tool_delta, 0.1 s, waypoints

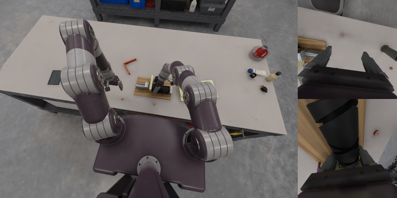R 54 881 474, -33 93 -17, -15 -23 -96, 66. L -246 770 423, 0 100 -1, -99 1 16, 94. Base. Camera 922, 0 92 40, 100 0 0

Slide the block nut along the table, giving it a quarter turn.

R499501495499498500489 L500500500500500500500 B500500500
